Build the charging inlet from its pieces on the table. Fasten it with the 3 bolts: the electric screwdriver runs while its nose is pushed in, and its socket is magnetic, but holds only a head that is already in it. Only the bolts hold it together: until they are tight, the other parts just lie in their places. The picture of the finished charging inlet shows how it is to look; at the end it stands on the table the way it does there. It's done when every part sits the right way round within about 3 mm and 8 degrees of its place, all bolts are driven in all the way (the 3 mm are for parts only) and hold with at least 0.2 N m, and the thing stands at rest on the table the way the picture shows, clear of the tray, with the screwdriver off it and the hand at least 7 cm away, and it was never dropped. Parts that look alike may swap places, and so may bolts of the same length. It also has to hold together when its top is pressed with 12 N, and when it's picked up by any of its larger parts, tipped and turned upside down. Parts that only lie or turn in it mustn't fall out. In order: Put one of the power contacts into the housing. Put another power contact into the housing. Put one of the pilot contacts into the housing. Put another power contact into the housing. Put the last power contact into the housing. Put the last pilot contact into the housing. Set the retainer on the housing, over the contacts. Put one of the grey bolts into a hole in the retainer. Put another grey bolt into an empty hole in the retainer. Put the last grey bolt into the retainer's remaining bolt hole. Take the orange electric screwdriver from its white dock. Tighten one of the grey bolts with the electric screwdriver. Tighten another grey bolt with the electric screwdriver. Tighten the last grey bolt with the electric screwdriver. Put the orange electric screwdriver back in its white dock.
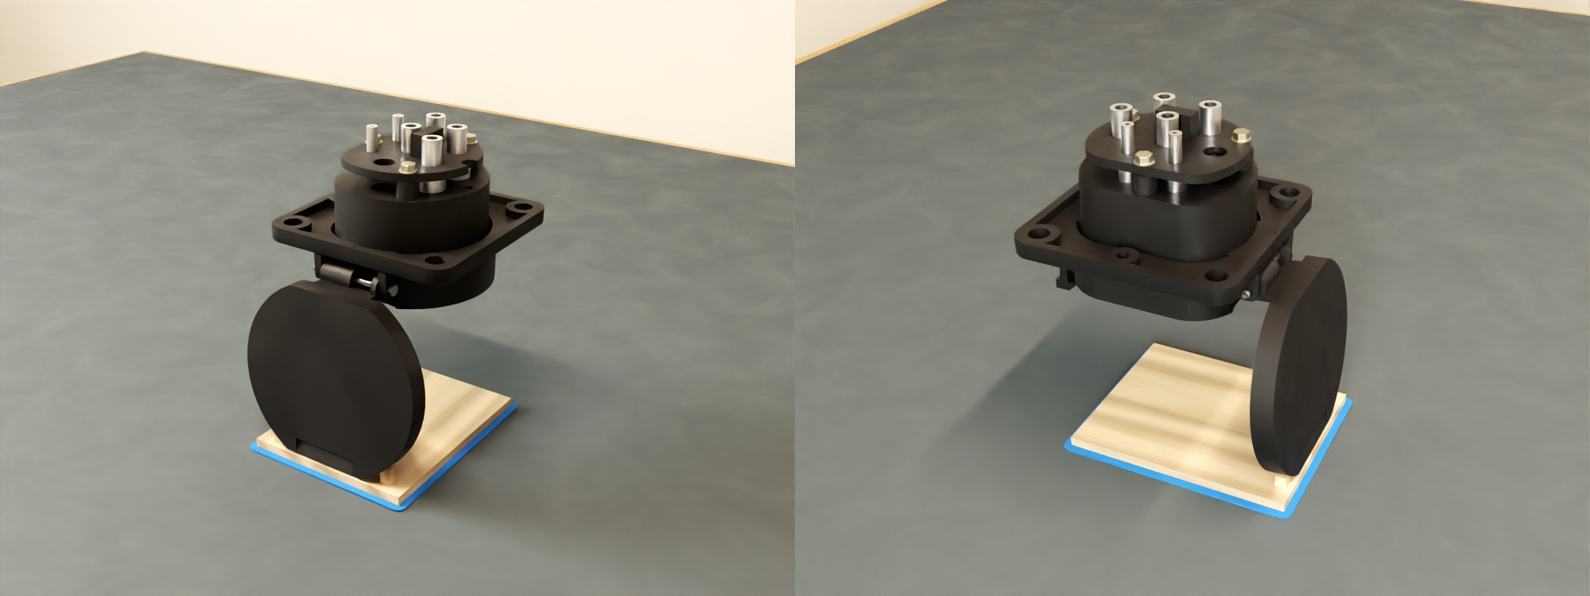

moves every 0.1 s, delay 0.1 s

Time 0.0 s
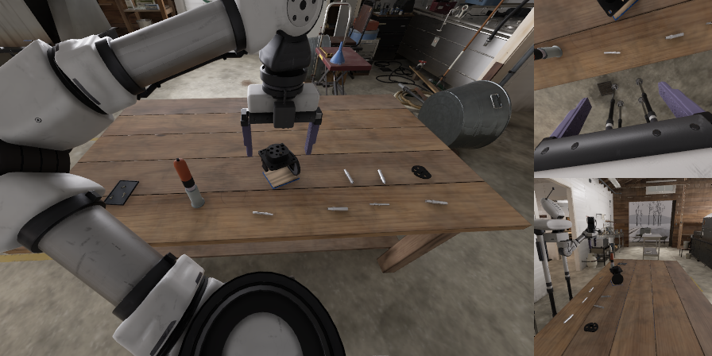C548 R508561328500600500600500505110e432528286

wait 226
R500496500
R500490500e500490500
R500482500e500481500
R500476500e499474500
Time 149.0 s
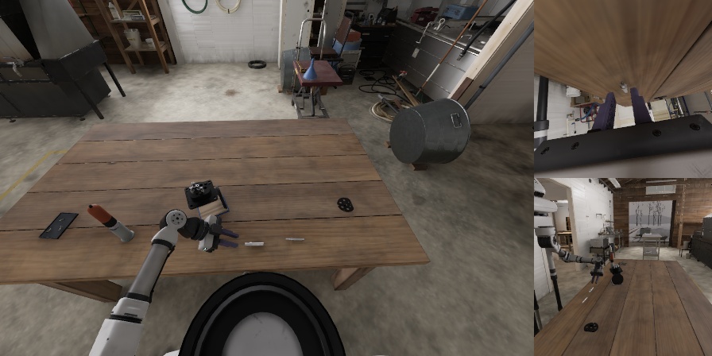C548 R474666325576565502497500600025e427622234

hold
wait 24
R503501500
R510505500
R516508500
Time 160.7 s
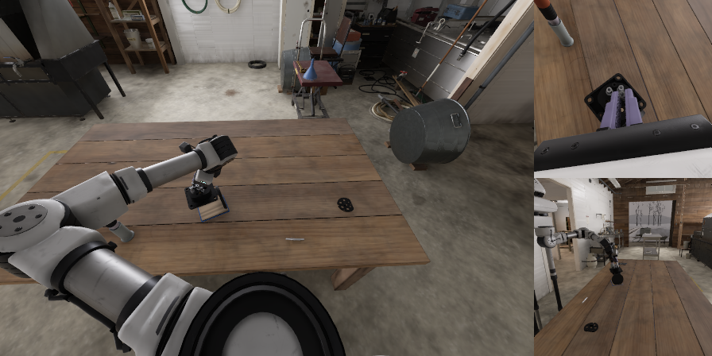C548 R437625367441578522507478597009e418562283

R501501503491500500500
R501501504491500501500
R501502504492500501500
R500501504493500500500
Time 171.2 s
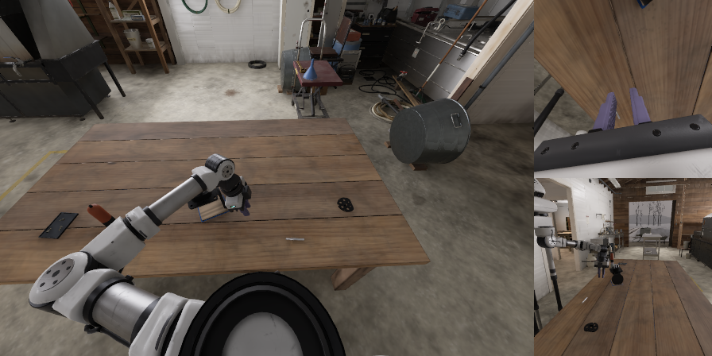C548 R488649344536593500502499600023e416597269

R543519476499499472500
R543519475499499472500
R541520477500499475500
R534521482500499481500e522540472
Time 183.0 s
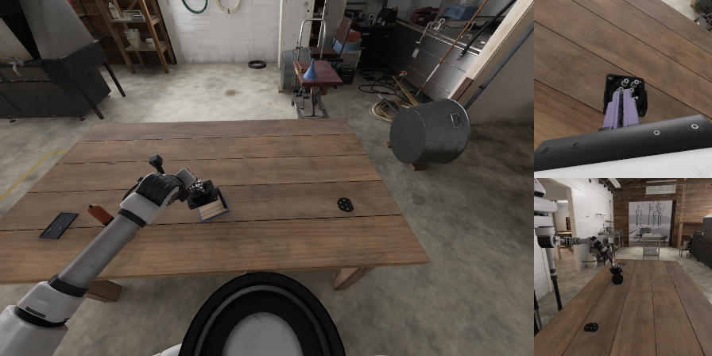C548 R433621356484572567573462558004e413584231

R499505500
R499505499501501500500
R500506499
R500506499
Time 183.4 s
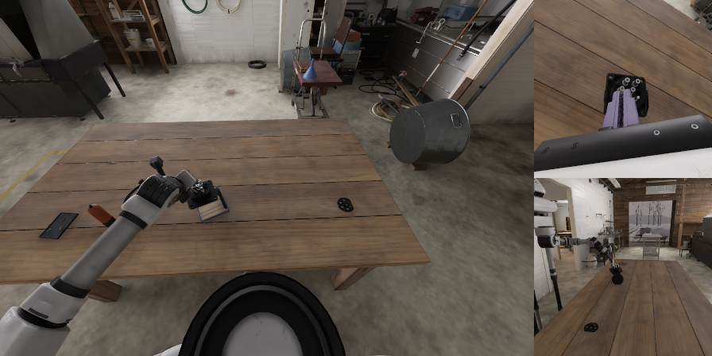C548 R432623356485572568573462557004e414586229

R500505500
R499503500
R499502500
R499502500
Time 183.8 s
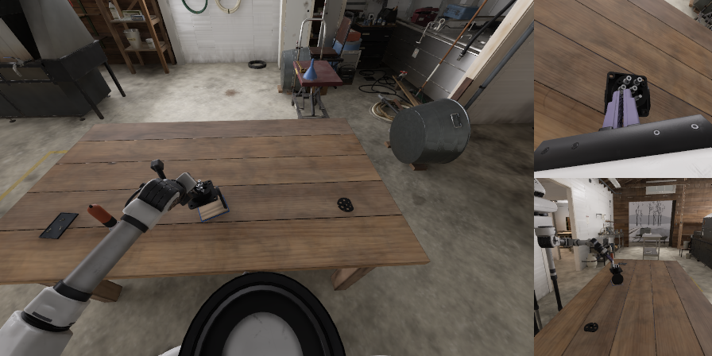C548 R432625355485572568573462556004e414587229

hold
R499501499
R499501499499500501500
R499500499497500503500
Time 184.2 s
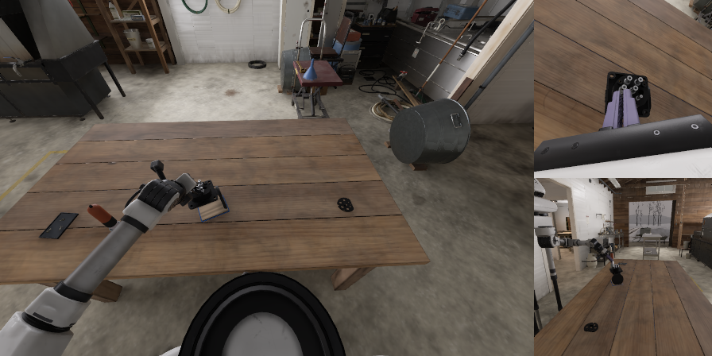C548 R432626355485571568573461556004e414587229

R501500500495499505500
R502500502494499506500
R502500503494500507500
R502500503494500507500
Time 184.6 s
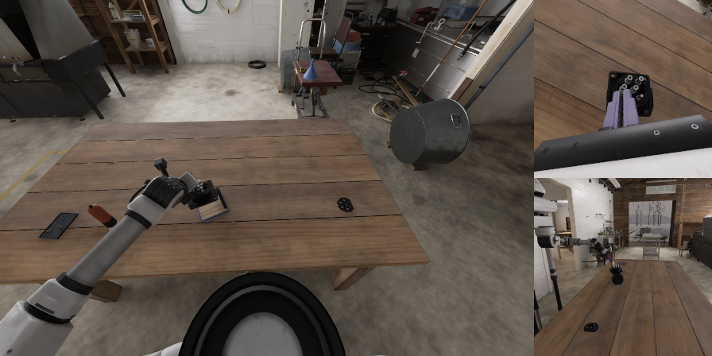C548 R433625356480575564575470559004e412583235

R502500502495500507500
R503501502495500507500
R503501503495500507500
R502501503495500507500
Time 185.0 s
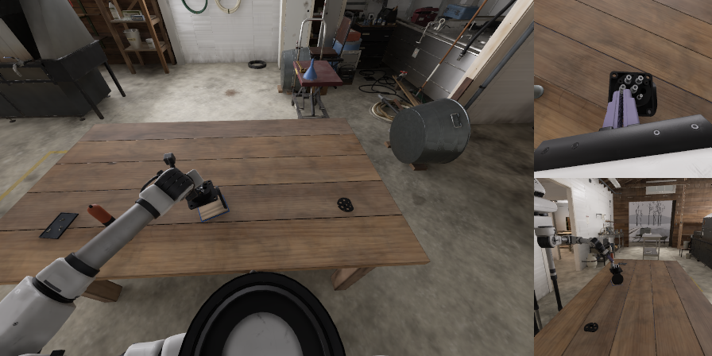C548 R434625357473577558578482560004e411578242

R502501503495500506500
R502502502495500506500
R503503502496500506500e500497516
R503503502496500505500
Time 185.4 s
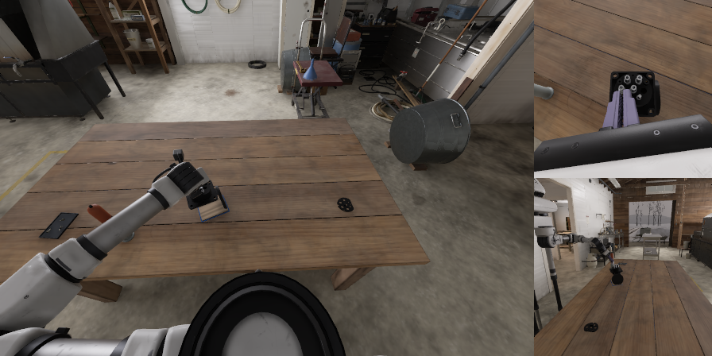C548 R435626358466578553579493561004e411575249

R502503502496500505500
R501504501
R501506501
R500507500
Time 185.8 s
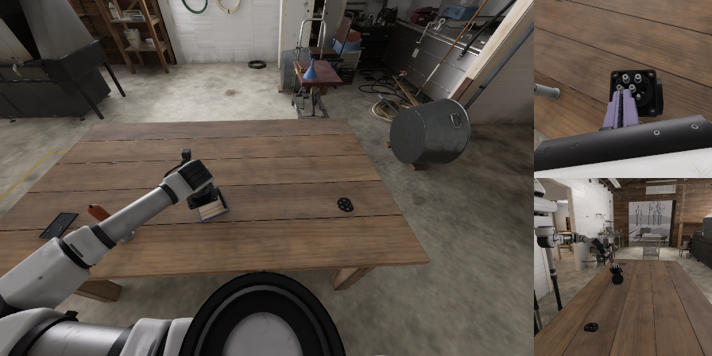C548 R436627359462578550579499561004e411574253

R500507500
R500506500
R500506499
R500506499
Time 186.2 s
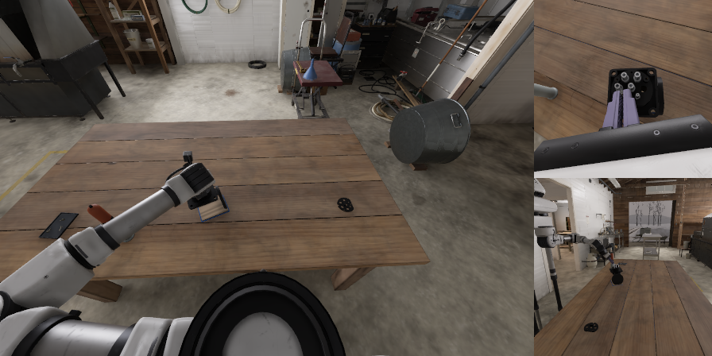C548 R436630359462578550579499561004e411576253

R500506499
R499506500
R499506500
R499506499
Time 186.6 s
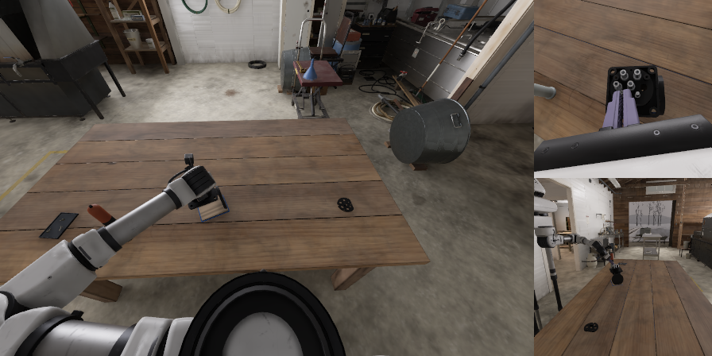C548 R436633359462578550579499561004e411577253

R499506499
R499506499
R499505500
R499504500
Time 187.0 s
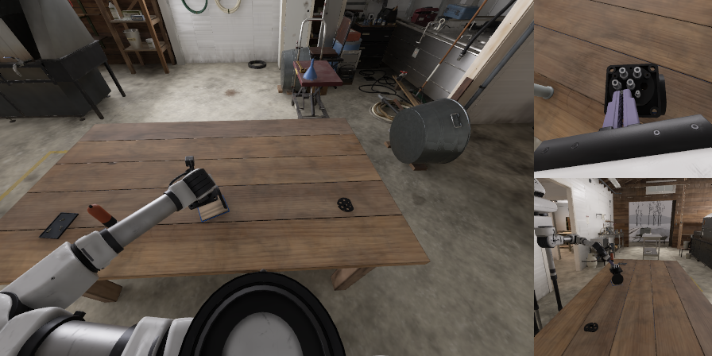C548 R436635359462578550579499561004e411578253

R499503500
hold
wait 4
R499503500499499500515
R499503500499499500505
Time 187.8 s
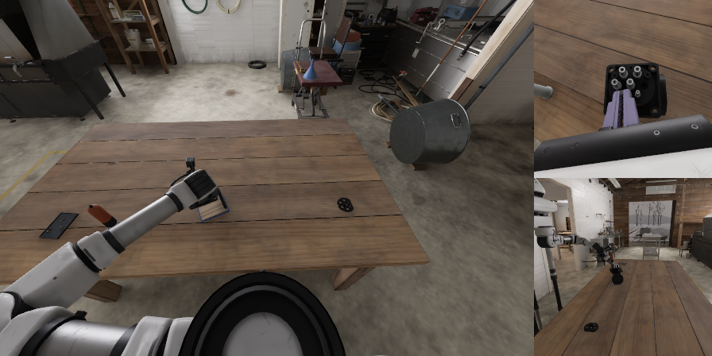C548 R436635359462577550579499561004e411578254

hold
hold
hold
hold
hold
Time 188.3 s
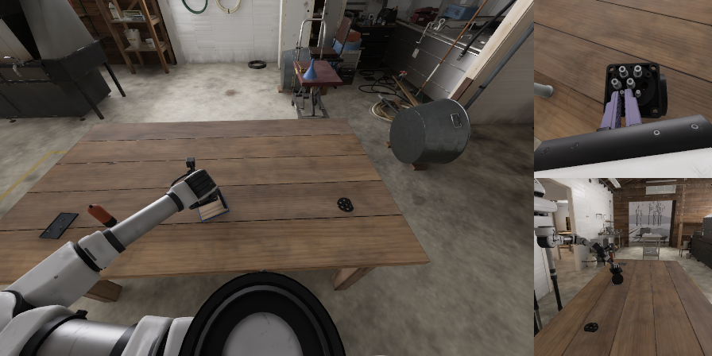C548 R436636359462578550579499562008e411578254

hold
hold
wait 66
R500496499
R501486497
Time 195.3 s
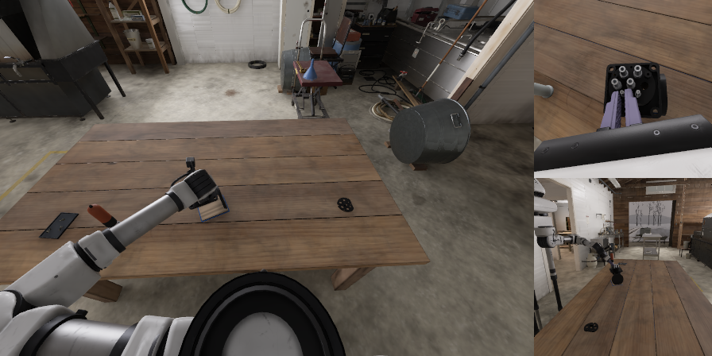C548 R436635359462578550579499562008e411578254

R507476494500499500503
R515471491500497499500e500488504
R527479493498490498511
R541496498496481496500
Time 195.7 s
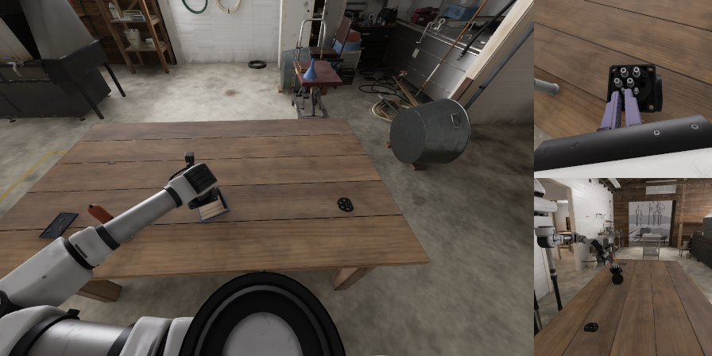C548 R440625356461578548576499565008e411572257

R552508502495475495519
R556513502495472494500e523501580
R557514502496472494509e530486577
R556514502497473494500e536476571
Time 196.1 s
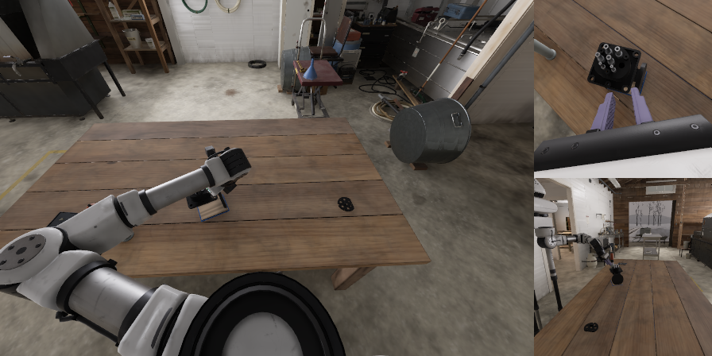C548 R461629356454584527549499587034e419572288

R557515502497473493508e540477563
R557513501498472493500e542477554
R557513501499472492508e543478547
R556514502500472492500e540489539
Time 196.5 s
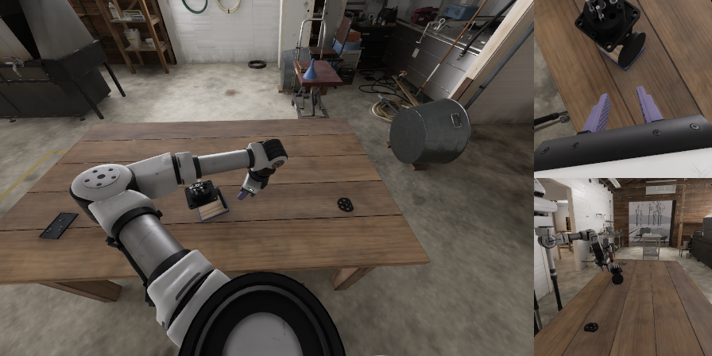C548 R485634357455589506511500599051e437561312

R555514504501473492508
R556516504501473492500
R556515505502473492509
R556515506503473493500
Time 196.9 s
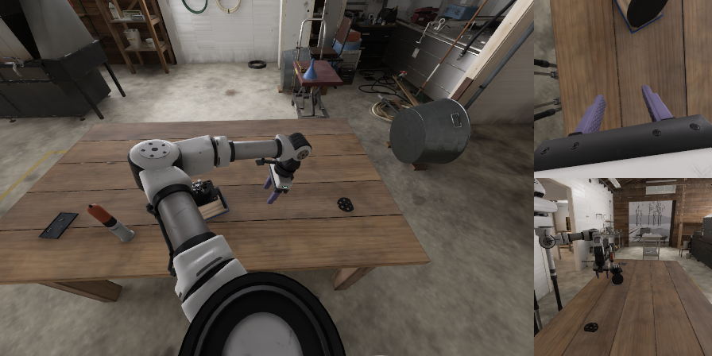C548 R508640358466593490472500596067e451568324

R556514506503473493506
R556513506504473493500
R555512506505472494504
R556510507506473494500
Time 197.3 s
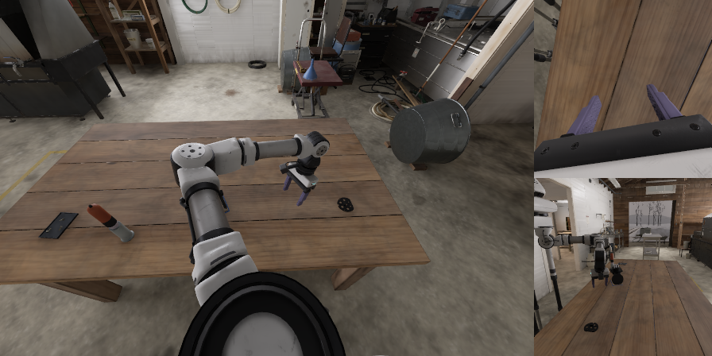C548 R531646361480597484437500578079e465575332

R557510507506473495500
R558511508506473495500e535516510
R558512508507473496500
R556513507507473496500
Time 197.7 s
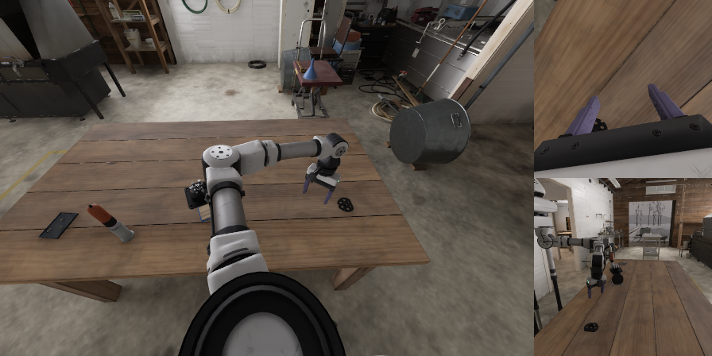C548 R555651364492599486412500547079e480582336

R555512508508473497504
R555512509508473498500
R552514509508475499500
R545517508507478499497
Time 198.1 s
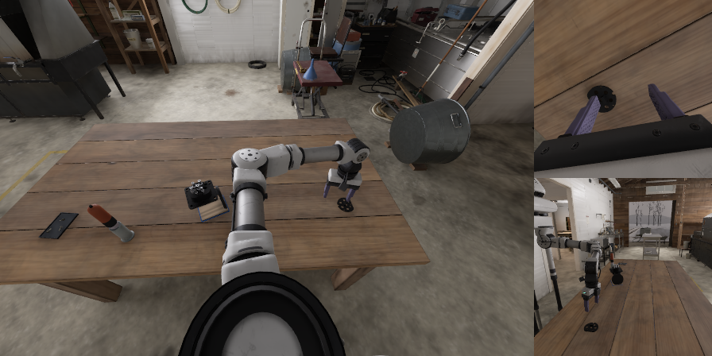C548 R578656367499600494401499510083e498585338

R530518507505484499500
R514518505
R503514504
R499508502
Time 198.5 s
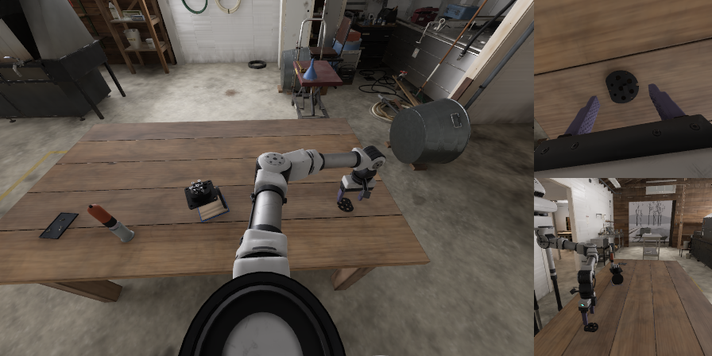C548 R589663370500600499400500492080e506588338

hold
hold
hold
hold
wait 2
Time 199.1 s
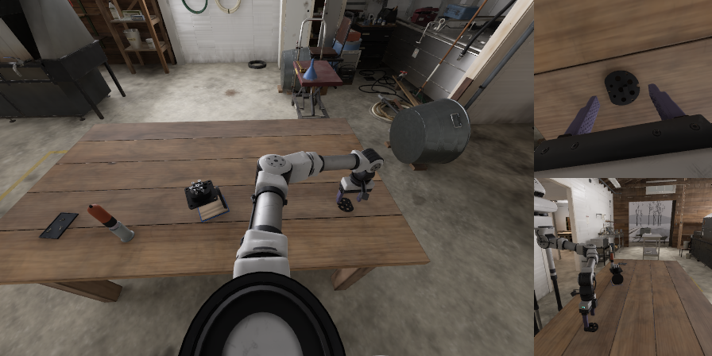C548 R589664370500600500400500492080e506589338

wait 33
R500504501500500500497
R500514502
R500521503500499500506
R500520503
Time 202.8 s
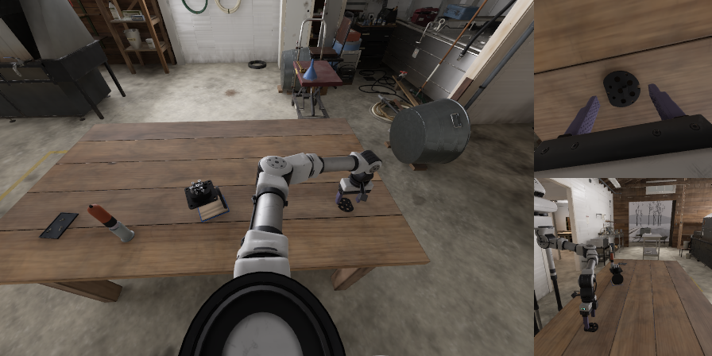C548 R589669371500600499400500492076e507591337

R501516502
R500512501
R499509500
hold
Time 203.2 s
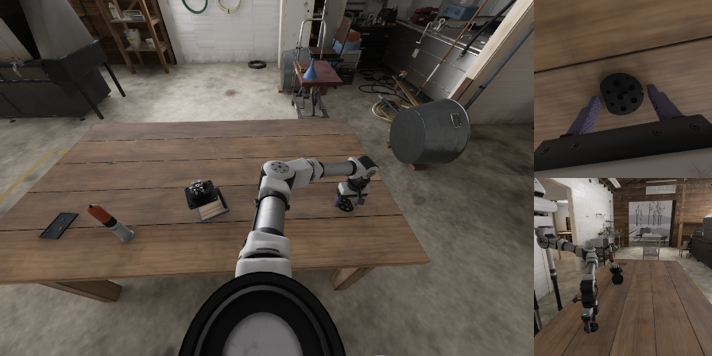C548 R589675371500600500400500491076e508594337

hold
R500500500501500500460
R500500500500500500460
R500500500500500500460
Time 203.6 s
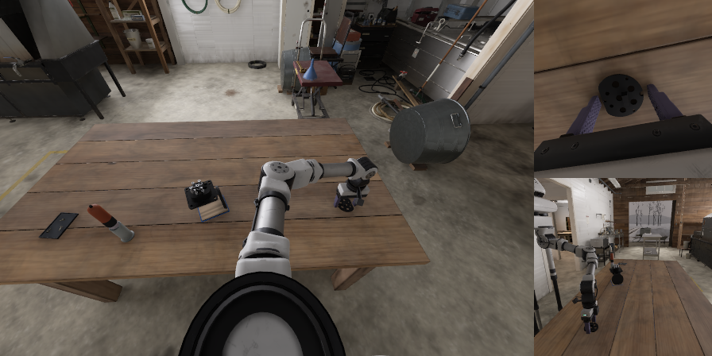C548 R589675371500600500400500491076e508594337

hold
R500500500500500500460
R500501500500500500490
R500501500500500500490
R500500500500500500490
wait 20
R500497500
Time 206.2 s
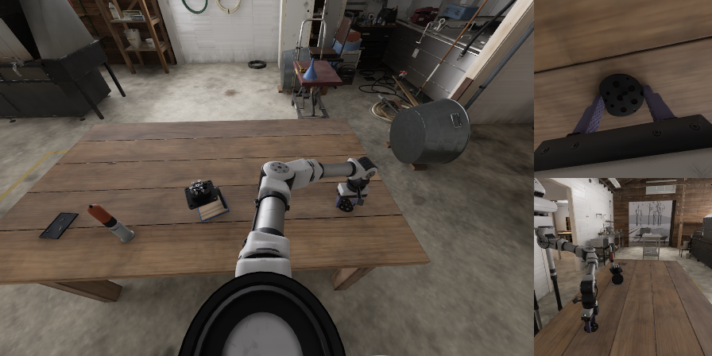C548 R589675371500600500400500491063e508594337

R501488500
R501480501
R500479500
R500484499
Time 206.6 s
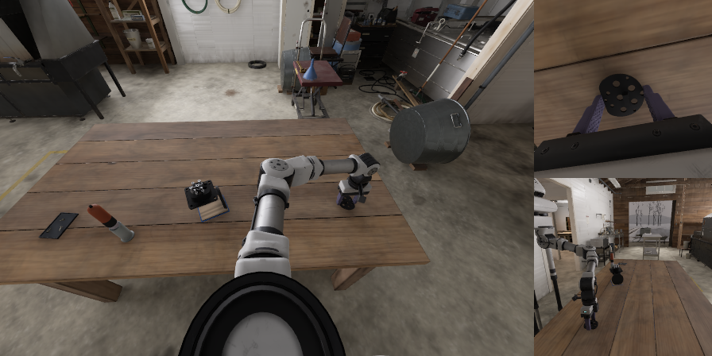C548 R589668372500600500400500491063e507590337

R500491499
hold
hold
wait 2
B500502500
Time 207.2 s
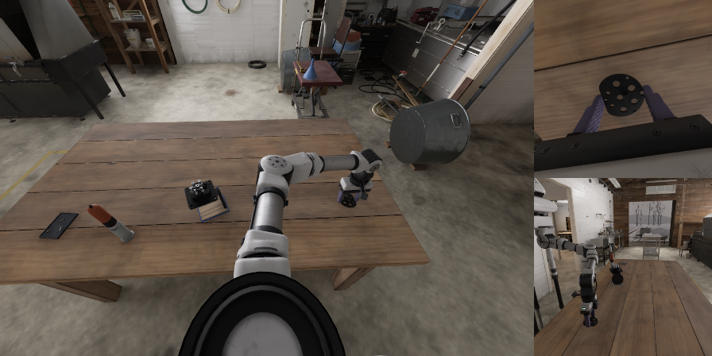C548 R589666371500600500400500491063e507589338

B501505500
B501509500
B502514500
B502518500
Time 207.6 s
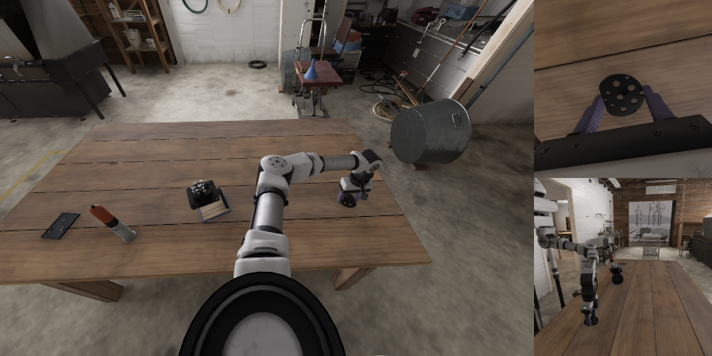C548 R589666371500600500400500491063e506589338

B503522500
B504526500
B504530500
B504533500
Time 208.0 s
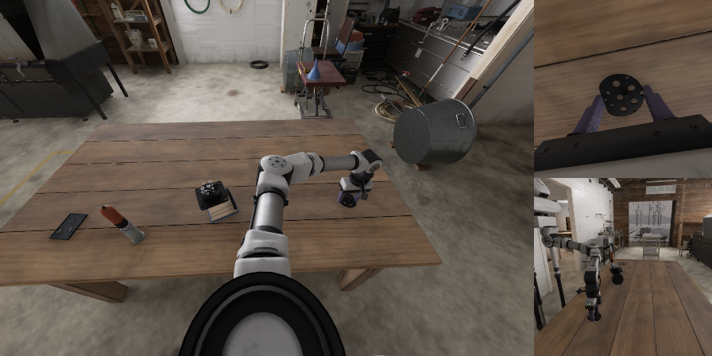C548 R589666371500600500400500491063e506589338

B505535500
B506538500
B506540500
B506543500
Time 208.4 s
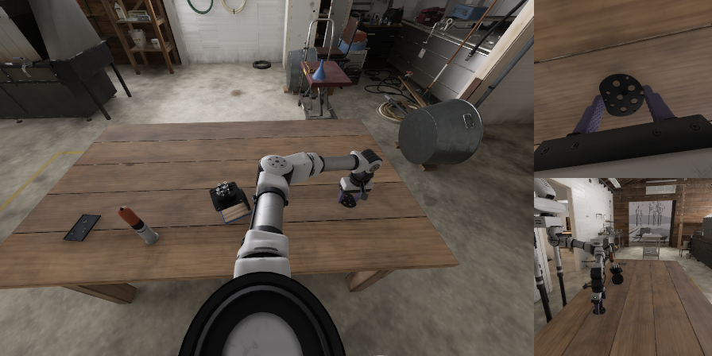C548 R589666371500600500400500491063e507589337

B506544500
B506545500
B506546500
B506546499
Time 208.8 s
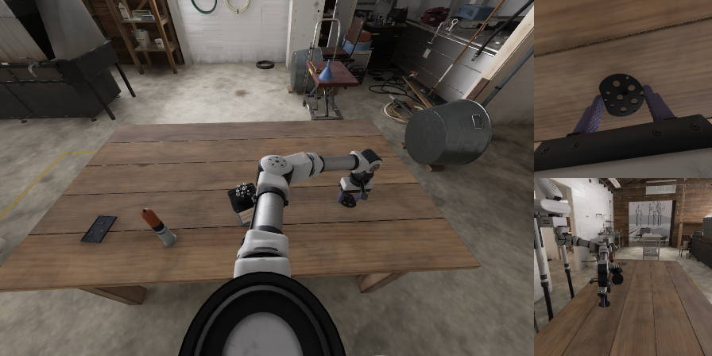C548 R589666371500600500400500491063e507589338

B506546499
B506546500
B506545500
B506543500
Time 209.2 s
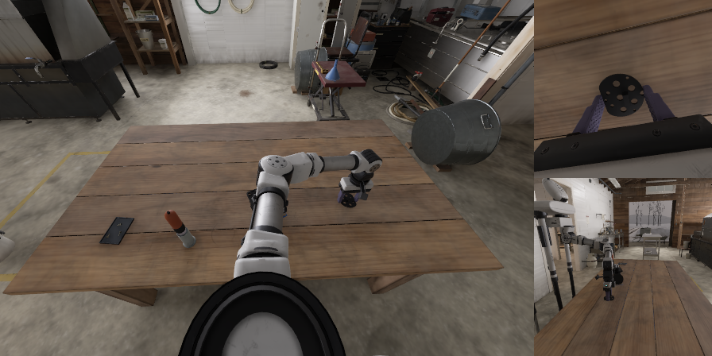C548 R589666371500600500400500491063e507589338

B506541500
B506540500
B505537500
B504534500
